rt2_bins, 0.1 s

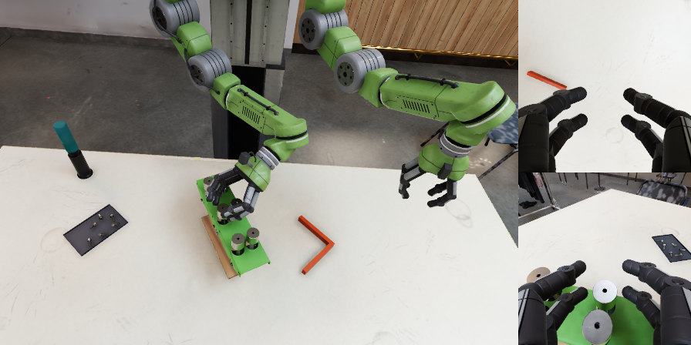R 521 -32 948, 58 -65 -49, -74 -67 0, 41, tips 18 -29 147, 18 29 146, -18 30 147, -18 -30 147. L 499 442 1019, 0 0 -100, 35 94 0, 42, tips 18 29 147, 18 -29 147, -18 -29 146, -18 29 147. Base. Camera 970 25 1591, -66 4 -75, -2 100 7

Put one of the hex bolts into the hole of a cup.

0 127 130 133 128 128 128 171 128 128 128 128 128 128 128 128 128 128 128 128 128 128 128 128 128 128 171 128 128 128 128 128 128 128 128 128 128 128 128 128 128 128
